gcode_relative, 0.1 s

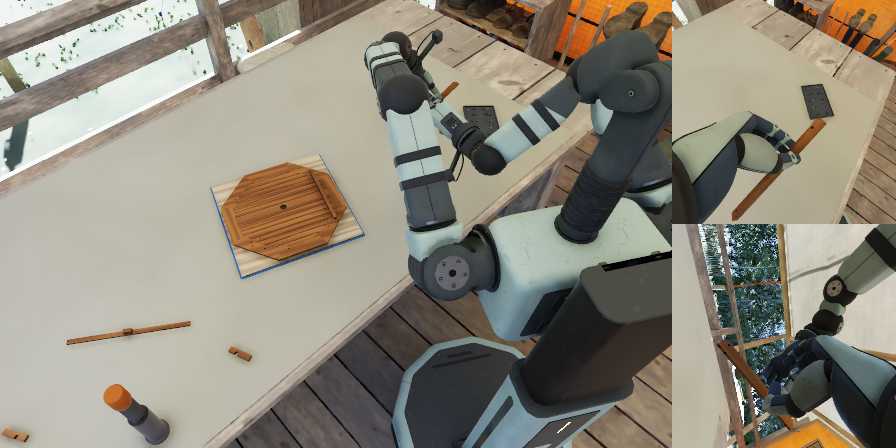R 508 86 233, 86 -4 -50, 43 58 69, 17, tips 14 19 91, 14 60 91, 6 37 62, -8 34 55. L 571 45 232, -44 -63 -64, -84 2 55, 4, tips 12 -31 105, 18 -48 105, 4 -47 105, -10 -46 103. Base. Camera -352 469 994, 61 -10 -79, -20 -98 -4

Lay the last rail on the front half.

T1 G91 G1 X0.6 Y-0.3 Z-0.3 A0.0 B0.0 C0.0 S17.4
T2 G91 G1 X0.6 Y-0.3 Z-0.3 A0.0 B0.0 C0.0 S0.0
